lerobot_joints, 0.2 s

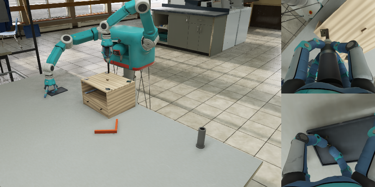R joints 80 38 -108 52 -72 58 86, 587 -309 764, 3 -6 -100, -50 86 -6, 9, tips 0 -11 111, 96 0 108, 0 11 111, -90 0 114. L joints 151 45 -123 120 -37 56 155, 324 102 1088, 2 2 -100, 1 100 2, 22, tips 0 15 122, 17 0 122, 0 -20 122, -19 0 122. Torso joints 429. Base. Camera 1450 1383 1588, -68 -59 -43, -65 76 0
{"right_j1.pos": 80.2, "right_j2.pos": 37.6, "right_j3.pos": -108.1, "right_j4.pos": 51.5, "right_j5.pos": -71.7, "right_j6.pos": 57.9, "right_j7.pos": 86.2, "right_grip.pos": 7, "right_thumb_x.pos": 0.0, "right_thumb_y.pos": -11.2, "right_thumb_z.pos": 111.3, "right_index_x.pos": 96.0, "right_index_y.pos": 0.0, "right_index_z.pos": 108.4, "right_middle_x.pos": 0.0, "right_middle_y.pos": 11.1, "right_middle_z.pos": 111.2, "right_ring_x.pos": -90.1, "right_ring_y.pos": 0.0, "right_ring_z.pos": 113.7, "left_j1.pos": 150.8, "left_j2.pos": 44.9, "left_j3.pos": -123.0, "left_j4.pos": 119.5, "left_j5.pos": -37.1, "left_j6.pos": 55.8, "left_j7.pos": 155.3, "left_grip.pos": 17, "left_thumb_x.pos": 0.0, "left_thumb_y.pos": 15.4, "left_thumb_z.pos": 121.7, "left_index_x.pos": 17.4, "left_index_y.pos": 0.0, "left_index_z.pos": 122.2, "left_middle_x.pos": 0.0, "left_middle_y.pos": -19.7, "left_middle_z.pos": 121.7, "left_ring_x.pos": -18.6, "left_ring_y.pos": 0.0, "left_ring_z.pos": 122.3, "t1.pos": 429.2, "forward.pos": 0.0, "left.pos": 0.0, "turn_left.pos": 0.0}

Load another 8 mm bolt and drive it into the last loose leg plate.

{"right_j1.pos": 79.7, "right_j2.pos": 37.0, "right_j3.pos": -107.9, "right_j4.pos": 50.4, "right_j5.pos": -71.6, "right_j6.pos": 57.8, "right_j7.pos": 85.7, "right_grip.pos": 7, "right_thumb_x.pos": 0.0, "right_thumb_y.pos": -11.3, "right_thumb_z.pos": 111.2, "right_index_x.pos": 95.7, "right_index_y.pos": 0.0, "right_index_z.pos": 108.7, "right_middle_x.pos": 0.0, "right_middle_y.pos": 10.3, "right_middle_z.pos": 111.6, "right_ring_x.pos": -93.1, "right_ring_y.pos": 0.0, "right_ring_z.pos": 110.4, "left_j1.pos": 150.4, "left_j2.pos": 44.6, "left_j3.pos": -123.2, "left_j4.pos": 119.8, "left_j5.pos": -37.4, "left_j6.pos": 55.2, "left_j7.pos": 155.4, "left_grip.pos": 5, "left_thumb_x.pos": -1.0, "left_thumb_y.pos": -7.6, "left_thumb_z.pos": 106.7, "left_index_x.pos": -18.6, "left_index_y.pos": 2.0, "left_index_z.pos": 94.3, "left_middle_x.pos": -3.0, "left_middle_y.pos": 14.3, "left_middle_z.pos": 97.8, "left_ring_x.pos": 18.4, "left_ring_y.pos": 2.0, "left_ring_z.pos": 94.3, "t1.pos": 429.0, "forward.pos": 0.0, "left.pos": 0.0, "turn_left.pos": 0.0}
